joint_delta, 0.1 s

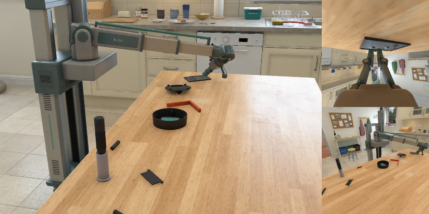R joints -22 80 179 179 39 -107 59, 657 399 40, -61 40 -68, -55 -83 0, 8. Torso joints 605. Base. Camera 935 -1843 674, -23 91 -36, 97 24 -2

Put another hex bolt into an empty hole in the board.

R501505499499497495504492
